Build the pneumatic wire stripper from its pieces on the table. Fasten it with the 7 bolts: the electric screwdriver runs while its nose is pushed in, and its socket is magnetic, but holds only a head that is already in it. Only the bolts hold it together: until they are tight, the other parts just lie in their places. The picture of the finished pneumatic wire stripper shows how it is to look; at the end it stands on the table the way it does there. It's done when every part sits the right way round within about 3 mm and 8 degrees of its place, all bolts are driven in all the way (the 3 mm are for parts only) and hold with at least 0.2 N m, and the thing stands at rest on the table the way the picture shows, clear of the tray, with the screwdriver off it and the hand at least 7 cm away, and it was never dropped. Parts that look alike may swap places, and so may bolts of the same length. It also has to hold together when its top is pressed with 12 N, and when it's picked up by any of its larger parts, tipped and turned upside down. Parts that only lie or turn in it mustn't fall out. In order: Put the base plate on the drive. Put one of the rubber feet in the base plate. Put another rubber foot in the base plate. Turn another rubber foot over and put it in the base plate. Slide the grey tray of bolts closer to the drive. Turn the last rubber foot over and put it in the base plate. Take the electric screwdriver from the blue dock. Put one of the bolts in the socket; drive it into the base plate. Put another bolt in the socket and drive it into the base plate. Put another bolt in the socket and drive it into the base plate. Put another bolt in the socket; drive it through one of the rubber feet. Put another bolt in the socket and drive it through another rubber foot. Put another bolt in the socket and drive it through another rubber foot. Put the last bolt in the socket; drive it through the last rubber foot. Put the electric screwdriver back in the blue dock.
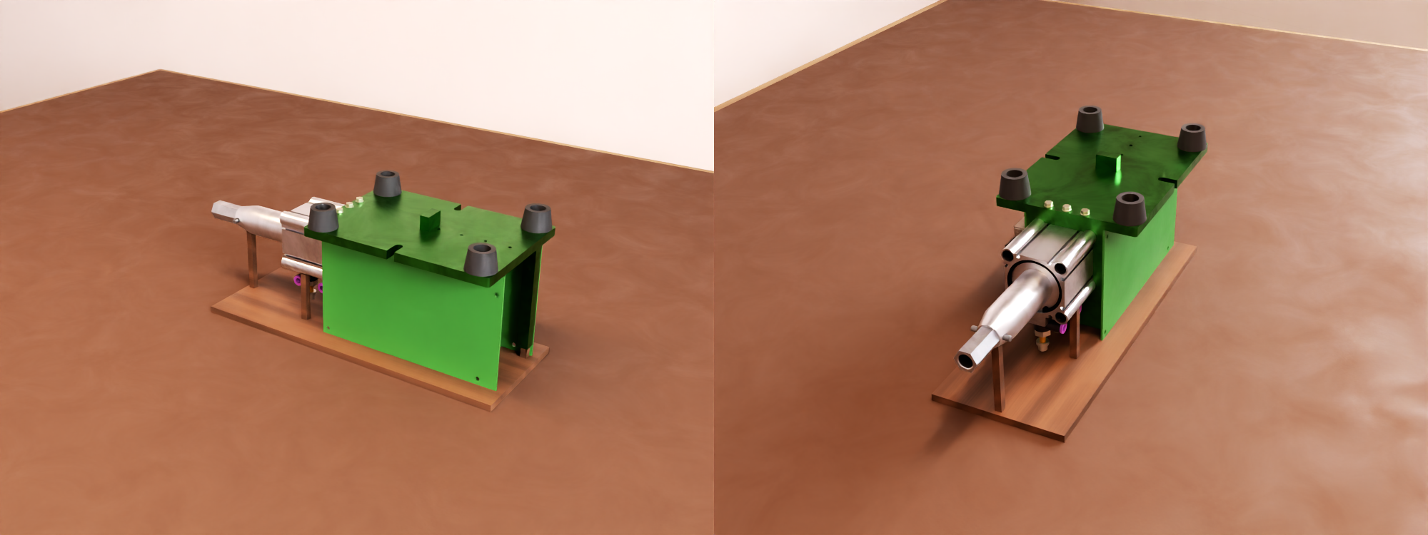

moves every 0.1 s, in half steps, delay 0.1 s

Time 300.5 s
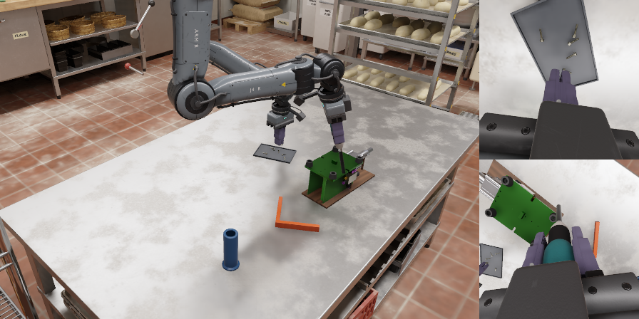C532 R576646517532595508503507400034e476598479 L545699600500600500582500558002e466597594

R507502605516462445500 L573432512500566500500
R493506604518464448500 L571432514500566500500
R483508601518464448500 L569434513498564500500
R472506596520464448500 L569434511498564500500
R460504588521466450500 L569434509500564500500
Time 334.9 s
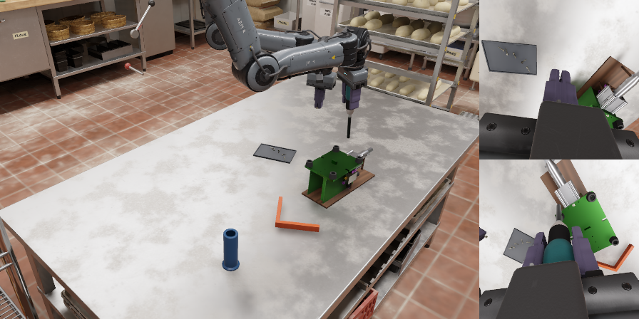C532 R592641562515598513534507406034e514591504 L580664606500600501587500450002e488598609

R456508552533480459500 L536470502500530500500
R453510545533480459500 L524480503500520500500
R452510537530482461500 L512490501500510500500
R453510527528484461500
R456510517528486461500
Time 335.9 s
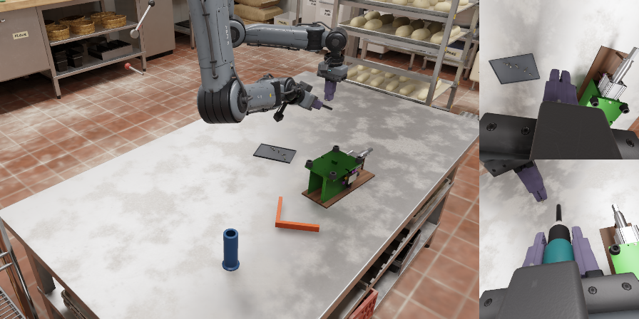C532 R567647576561545565568511428034e495595465 L587658606500600501574501433002e497596609

R448518480522494464500
R448518478520496464500
R467514490515496471500
R497508514510498481500
R518502524507500489500
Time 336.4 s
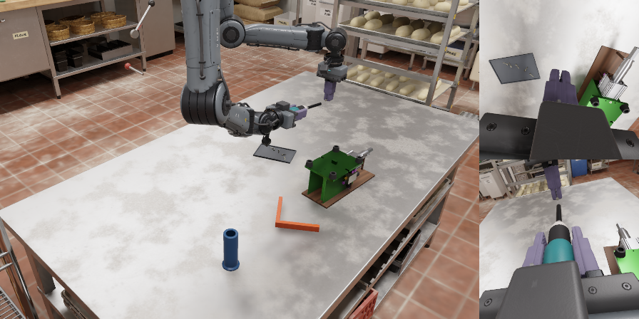C532 R556652572567513573574501432034e486596465 L586658606500600501574501433002e497596609

R518502522 L502500502
R509502511
hold
R502498500
hold
hold
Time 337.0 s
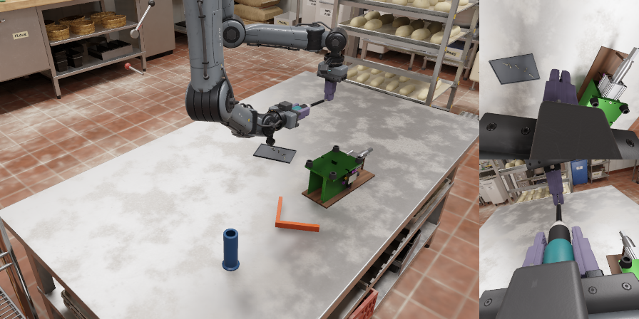C532 R559652576568509573573500432034e487597471 L587658606500600501574501433002e497596609

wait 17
R506500505
R509502509
R511502511
R507504509
R504502502
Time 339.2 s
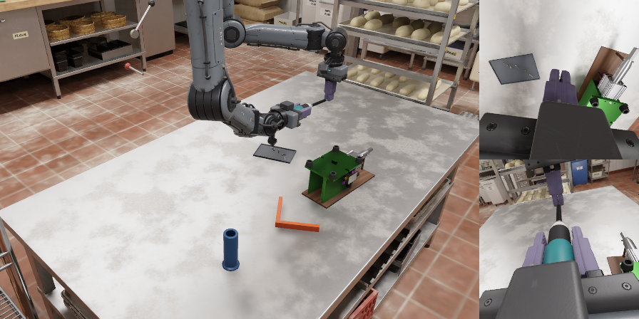C532 R560653578568509573573500432034e488597473 L587658606500600501574501433002e497596609

hold
hold
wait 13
R502498502
R502498504
R504498504
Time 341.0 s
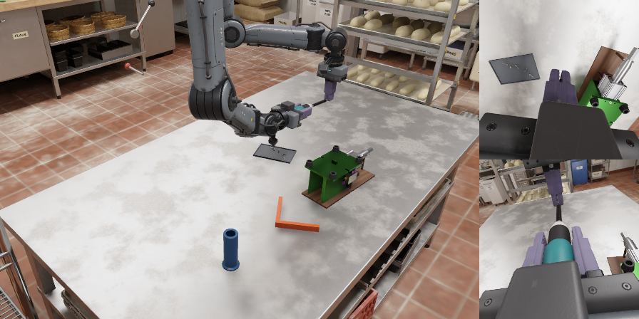C532 R561653578568510573573500432034e489598473 L587658606500600501574501433002e497596609

R506500505
R507498507
R507498509
R509496511
R511496511
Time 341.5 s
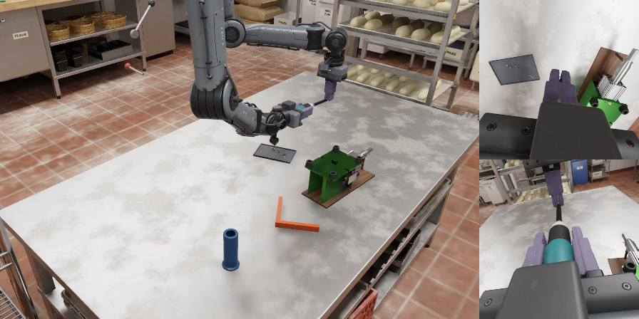C532 R562653579568509573573500432034e489598475 L587658607501600502574501433002e497596609

R511494511
hold
hold
R502498502
R498498500
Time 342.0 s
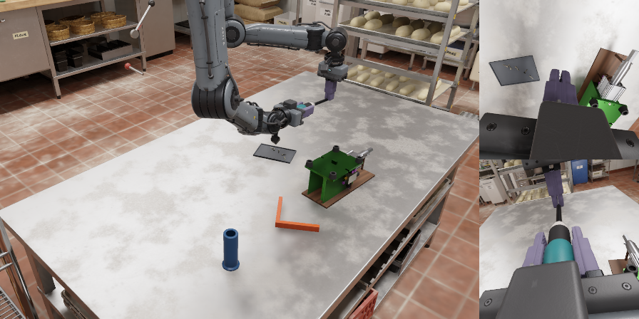C532 R563653581568510573573500432034e490598476 L587658607501600502574501433002e497596610

R496498498
R498498498
hold
R500498500
hold
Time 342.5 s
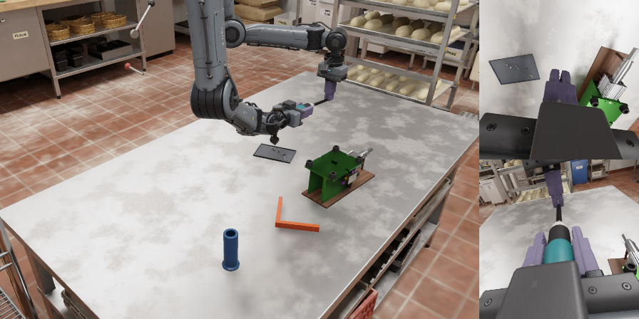C532 R562653580568510573573500432034e489598475 L587658606500600501574501433002e497596609

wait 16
L500500500500500500514
hold
hold
hold
hold
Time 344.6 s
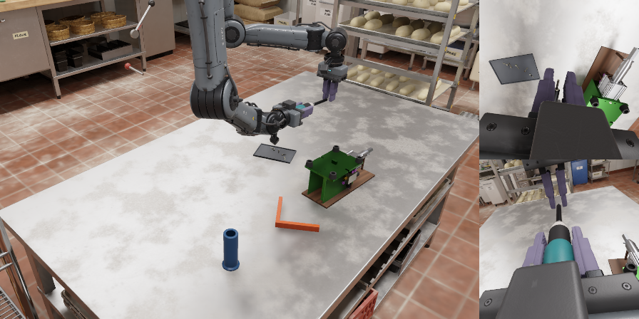C532 R562653580568509573573500432034e489598475 L587658606500600501574501433016e497596609

hold
R498498498 L502500502
R487498487 L507496507
R480498478e495498473 L511494511
R486498484e514496477
Re533496489
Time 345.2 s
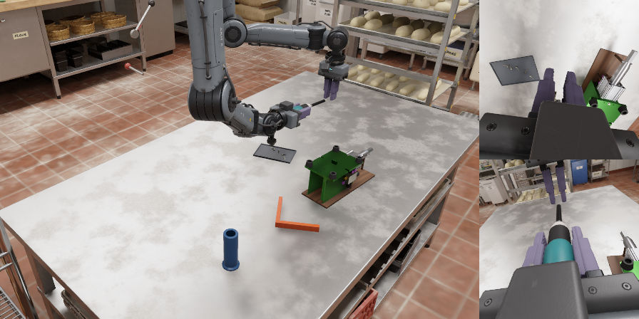C532 R559653577568510573573500432034e488597472 L588657608500600501574501433016e498596609

Re543494497
Re544494499
Re542492501
Re542492502
Re544490507
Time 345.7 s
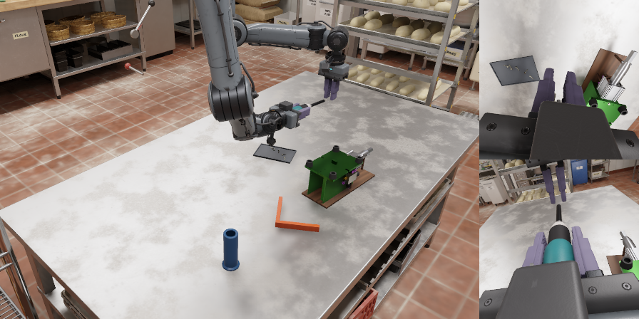C532 R559652577568510573573500432034e502596471 L588657608500600501574501433016e498596609

Re543490509
R501496494498500504500e537488496 L500502502500502500494
R500490482493504509500 L499506506500504500500
R516486480486508517500 L488520503500508500500
R545482495479510524500 L466538496500514500504
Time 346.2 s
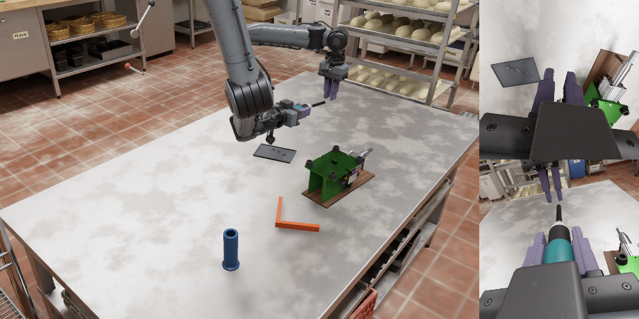C532 R559651574569516571572501430034e509593469 L588658609500600501572501431016e498595610

R564478505475512527500 L449552490500520500500
R564476505473514531500e551476489 L437562485500524500500
R559480498474514533500 L431570483500524500500e451508525
R557480494476514534500 L431570483498526500500
R556482488474516533500 L433570485498526500500
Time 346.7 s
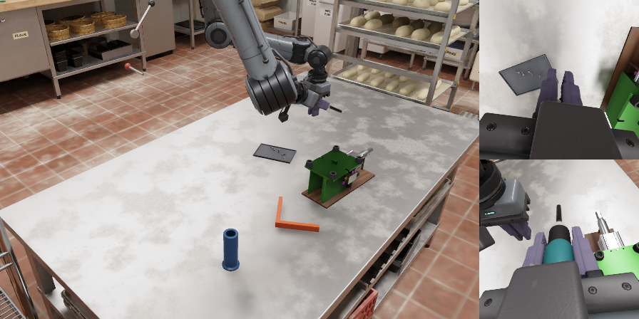C532 R575646574566552554562503421034e521587464 L572675605500600502557501418010e487598614

R552482481474516535500 L433574483500526500500
R547482479476518538500 L435572485500526500500
R539482476476518540500 L437568487498524500500
R533484471475518544500 L447564488500520500500
R530486467477520546500 L467558492500512500500
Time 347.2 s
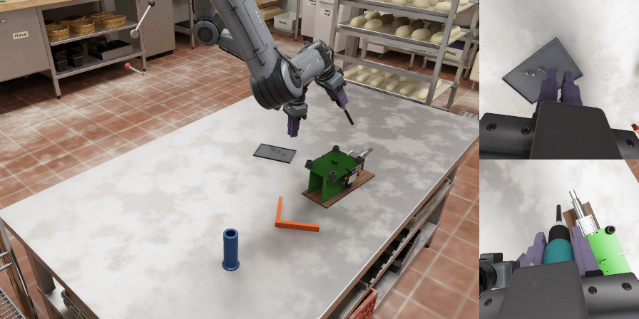C532 R588641568548583527547502412034e524587471 L554694601500600501535501406010e478598622

R528490465477522548500 L487550495500506500500
R522496464477522550500 L496536498
R511502469481518548500 L502520500
R504510478486514541500 L500510500
R501518488489510527500 L500502498
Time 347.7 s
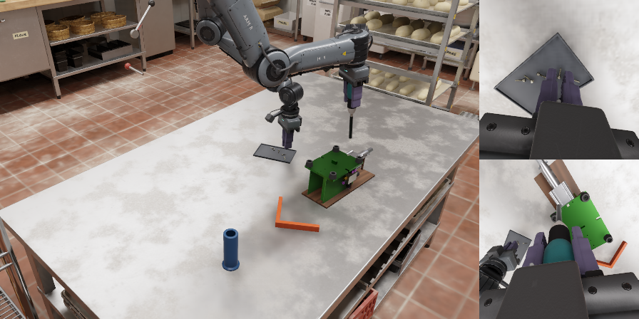C532 R595639559509600503529501404034e520588504 L551705600500600501531501405010e481597623

R500524496
R498520500
R498510502
R500502502500500502500
hold
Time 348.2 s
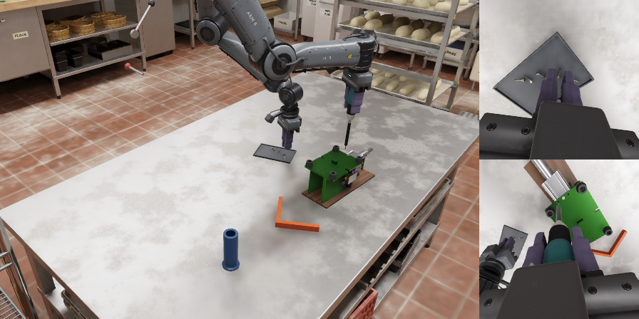C532 R594644558501600499526499403034e524585508 L551705600500600501531501405010e481597623

hold
hold
hold
hold
hold
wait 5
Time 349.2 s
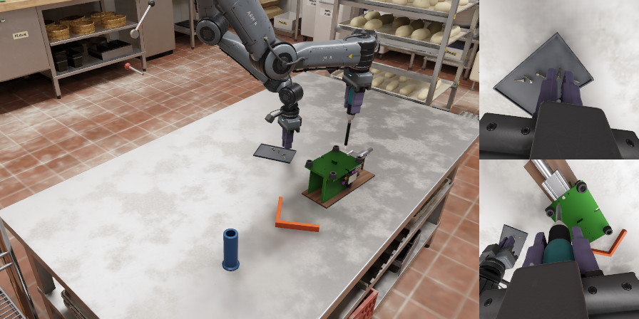C532 R595644558500600499526499403034e525585508 L551705600500600501531501405010e481597623

hold
hold
hold
hold
hold
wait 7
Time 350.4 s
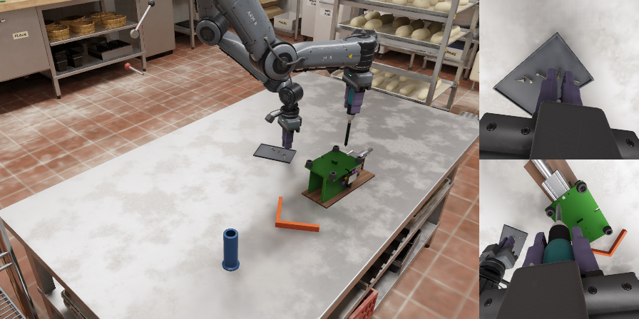C532 R595644558500600499526499403034e525585508 L551705600500600501531501405010e481597623

hold
hold
hold
hold
hold
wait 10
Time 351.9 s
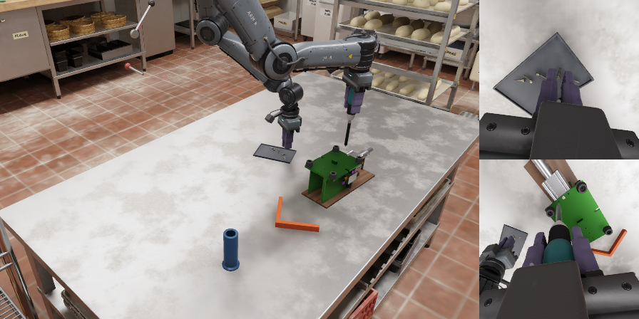C532 R595644558500600499526499403034e525585508 L551705600500600501531501405010e481597623

hold
hold
hold
hold
hold
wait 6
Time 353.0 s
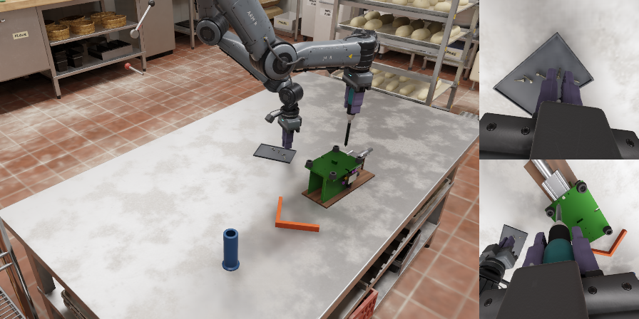C532 R595644558500600499526499403034e525585508 L551705600500600501531501405010e481597623

hold
hold
hold
hold
hold
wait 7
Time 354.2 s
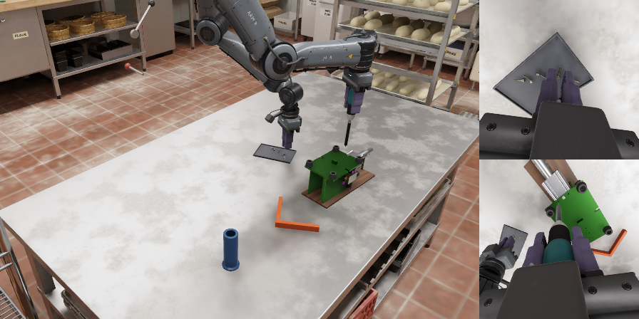C532 R595644558500600499526499403034e525585508 L551705600500600501531501405010e481597623

hold
hold
hold
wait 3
R500502500 L500504500
R500508500 L500514502
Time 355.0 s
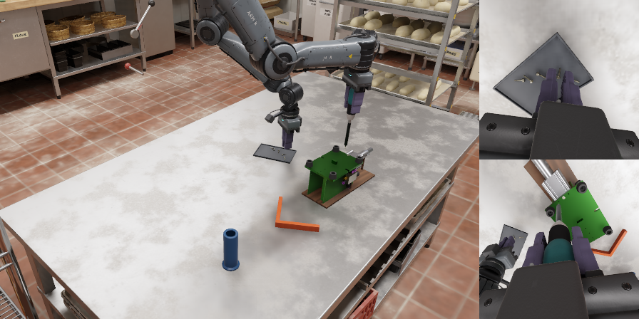C532 R595644558500600499526499403034e525585508 L551705600500600501531501405010e481597623

R502512498 L502524502498502500500
R502514498 L502528498
R500510500 L500526498
R500504500 L500520498
L500514500
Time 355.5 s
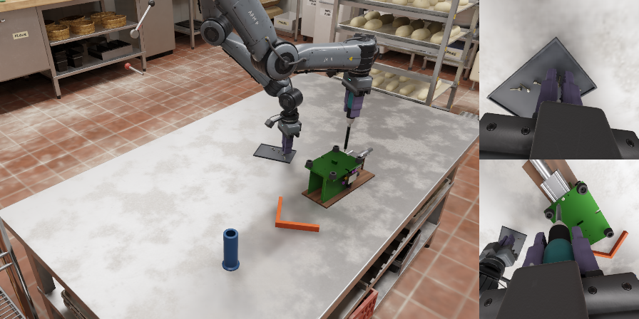C532 R595647558500600499526499403034e525584507 L551711600500600500530500405010e485597621

L502510500
L502506500
hold
hold
hold
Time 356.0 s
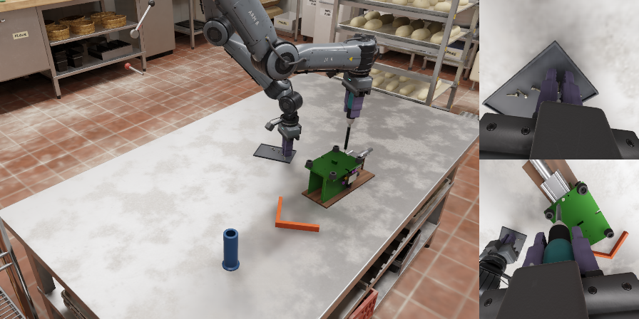C532 R595647558500600499526499403034e526584507 L551713600500600500530500405010e487597620

hold
hold
L500502500
hold
hold
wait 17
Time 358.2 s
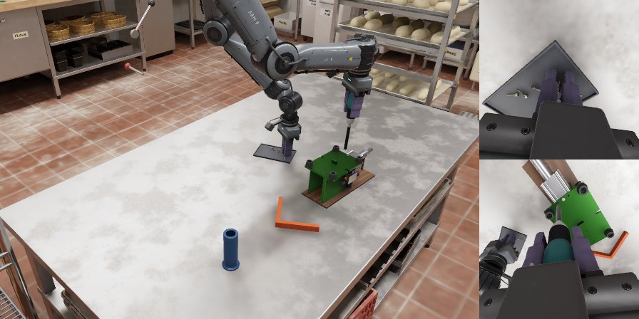C532 R595647558500600499526499403034e526584507 L551713600500600500531500405010e487597620

hold
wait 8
R500500500
hold
R500500500
R498500500
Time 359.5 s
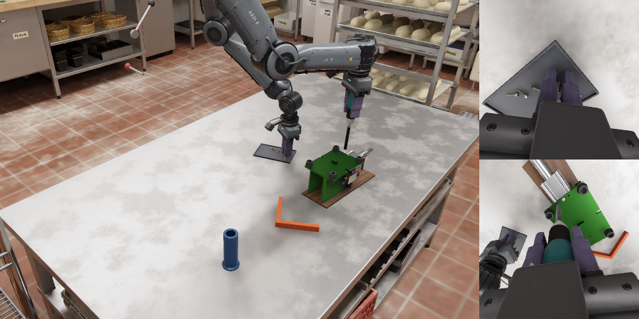C532 R595648558500600499526499403034e526584507 L551713600500600500531500405010e487597620

R498502500
R500506500
R502508498
R500508498
R498510498
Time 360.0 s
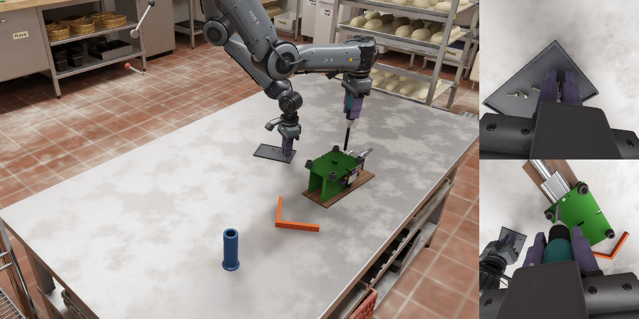C532 R595649558500600499526500403034e526584507 L551713600500600500530500405010e487597620

hold
hold
hold
hold
hold
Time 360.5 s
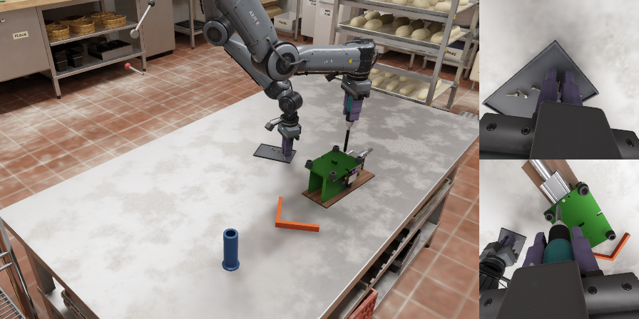C532 R594650558500600500526500403034e526585506 L551713600500600500531500405010e487597620

R500502500
R500506500
R498508498
R498510498
R496512498
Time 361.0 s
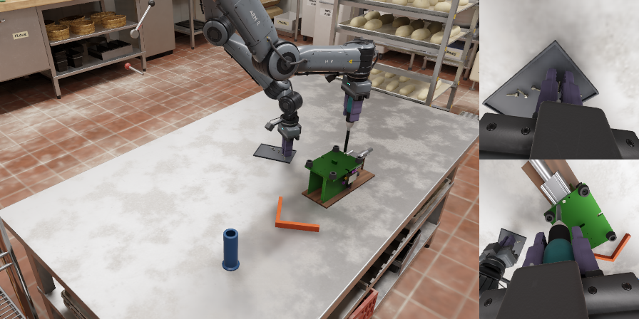C532 R595651558500600500526500403034e526584506 L551713600500600500530500405010e487597620

hold
hold
hold
R494510497
hold
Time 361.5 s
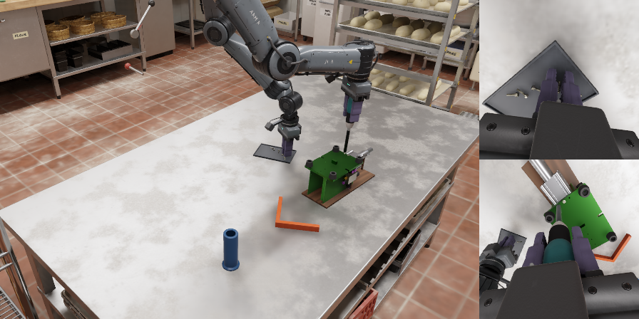C532 R595651558500600500526500403034e526584506 L551713600500600500530500405010e487597620

hold
hold
hold
hold
R496510496
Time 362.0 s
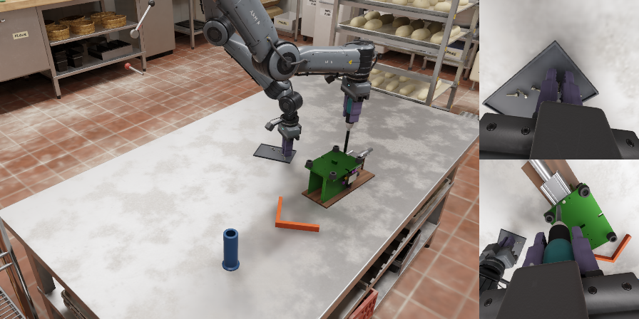C532 R595652558501600500526500403034e526585505 L551713600500600500531500405010e487597620

hold
R494508495
hold
R494510497
R494510495
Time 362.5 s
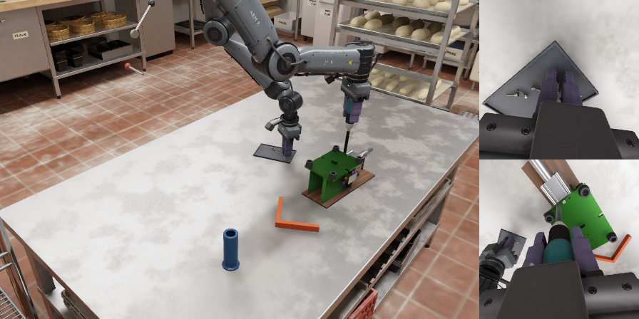C532 R595652558501600500526500403034e526585505 L551713600500600500530500405010e487597620

hold
hold
hold
R494510497
hold
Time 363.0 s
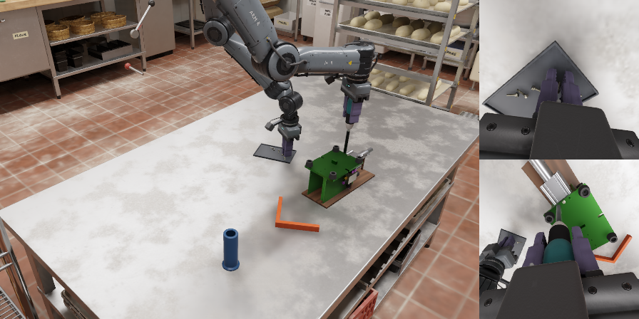C532 R595652557501600500526500403034e526585505 L551713600500600500530500405010e487597620

hold
hold
hold
hold
R494510495
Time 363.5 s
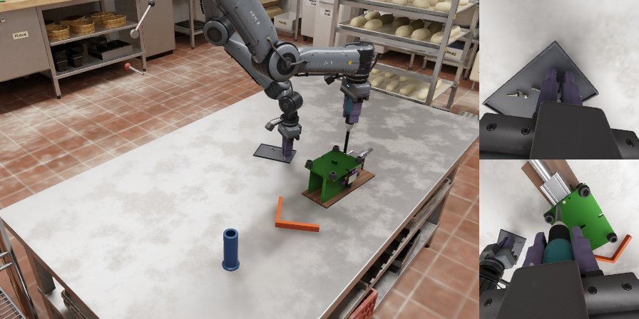C532 R594652558501600500526500403034e526585505 L551713600500600500530500405010e487597620

hold
hold
hold
hold
R494510497
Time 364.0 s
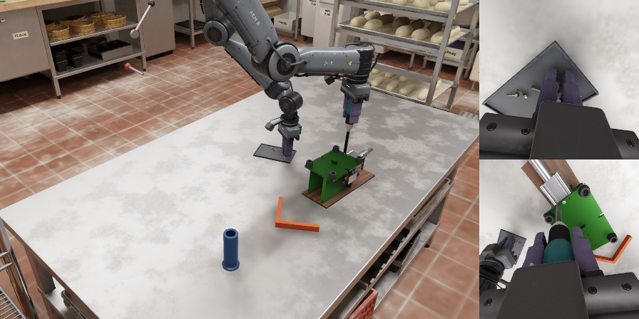C532 R594652557501600500526500403034e526585505 L551713600500600500530500405010e487597620

hold
hold
hold
hold
hold
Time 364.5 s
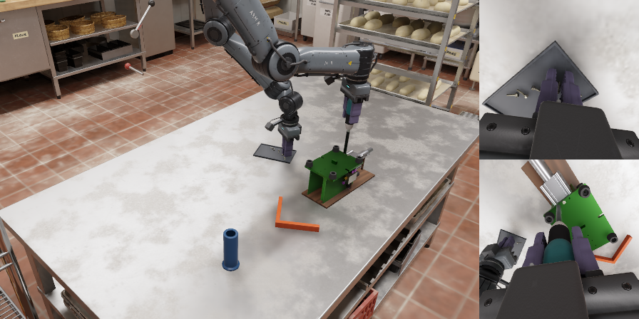C532 R594653558501600500526500403034e526585505 L551713600500600500531500405010e487597620

hold
hold
hold
hold
R494510495
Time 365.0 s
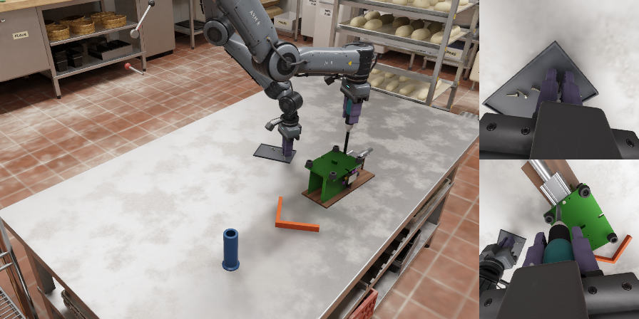C532 R594653558501600500526500403034e526585505 L551713600500600500530500405010e487597620

hold
hold
hold
hold
R494510497
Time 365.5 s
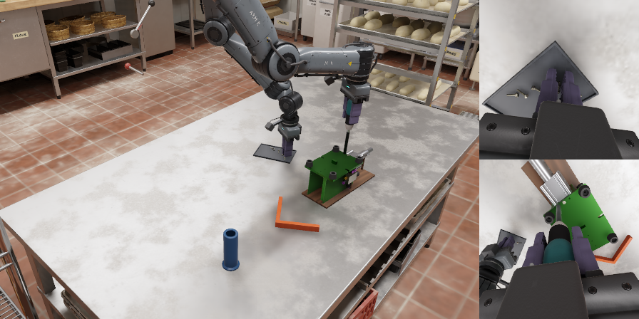C532 R594653557501600500526500403034e526585505 L551713600500600500530500405010e487597620

hold
hold
hold
R494508495498502502500
hold
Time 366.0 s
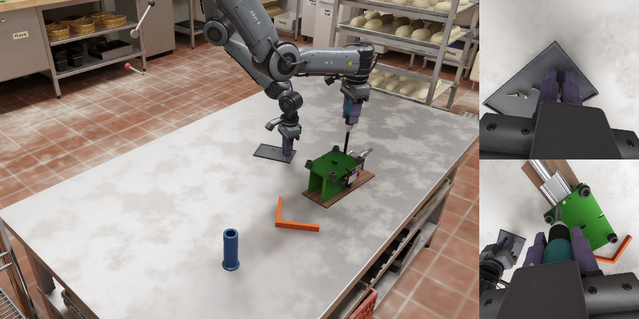C532 R594653558501600500526500404034e526585505 L551713600500600500530500405010e487597620

R494510495
hold
hold
hold
hold
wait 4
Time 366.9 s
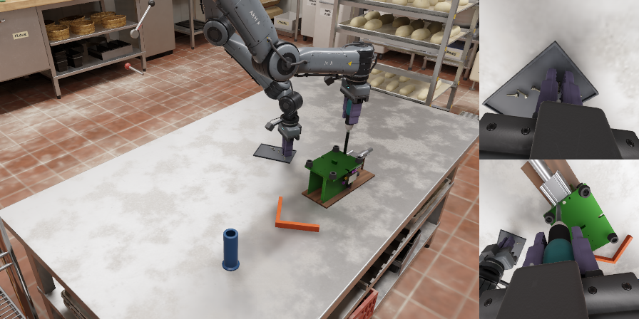C532 R594653558501600500526500403034e526585505 L551713600500600500530500405010e487597620

hold
hold
hold
hold
hold
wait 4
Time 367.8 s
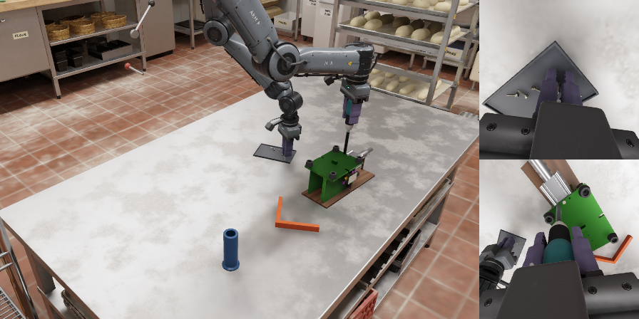C532 R594653558501600500526500403034e526585505 L551713600501600500530500405010e487597620

hold
hold
hold
hold
hold
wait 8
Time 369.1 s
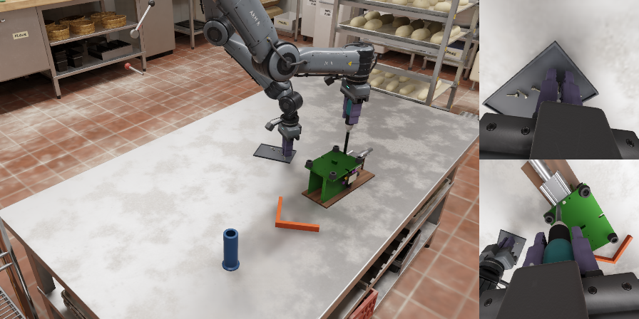C532 R594653558501600500526500403034e526585505 L551713600500600500530500405010e487597620

hold
hold
hold
hold
hold
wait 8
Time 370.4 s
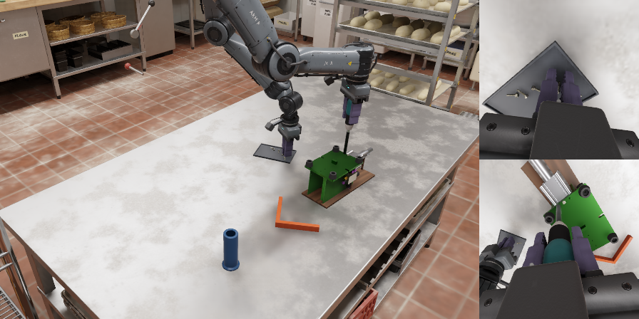C532 R594653558501600500526500403034e526585505 L551713600500600500530500405010e487597620

hold
hold
hold
hold
hold
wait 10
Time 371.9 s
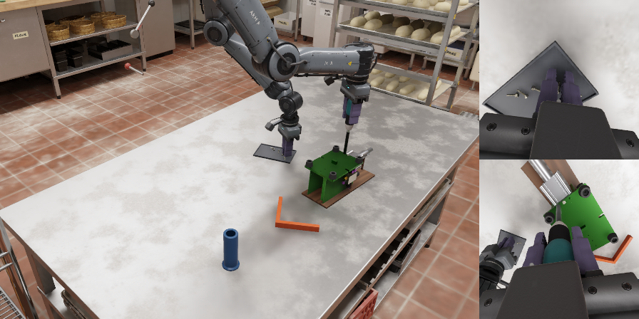C532 R594653558501600500526500403034e526585505 L551713600500600500530500405010e487597620

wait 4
L498500498
hold
L496498500
L496500500
L498504500500500500490
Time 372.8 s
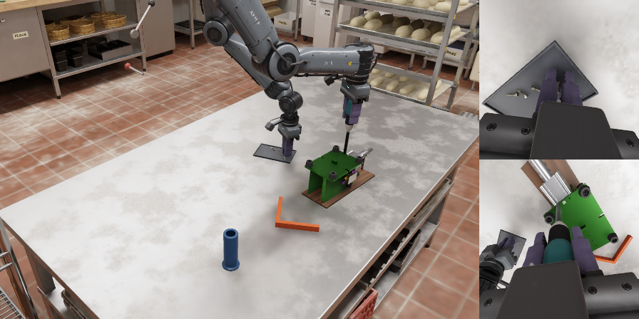C532 R594653558501600500526500403034e526585505 L551713600500600500530500405010e487597620

hold
hold
hold
hold
L498502496
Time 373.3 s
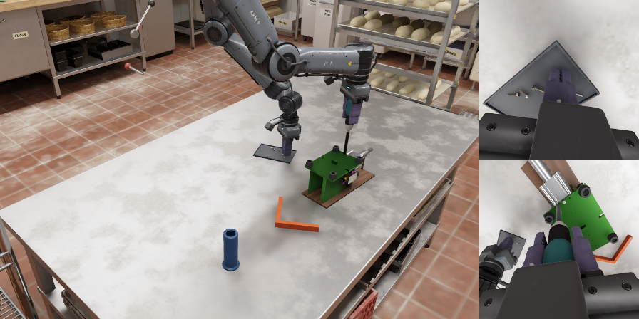C532 R594653558501600500526500403034e526585505 L551713600500600501531500405001e487597620

hold
hold
hold
hold
hold
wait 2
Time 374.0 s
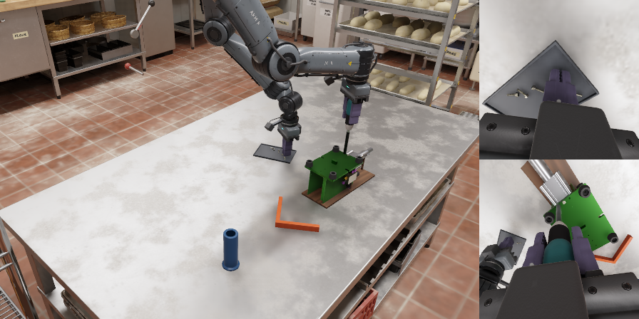C532 R594653558501600500526500403034e526585505 L551713600501600501530500405002e487597620

hold
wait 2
L496498498
L496484498
L500468502
L509450507500496500500
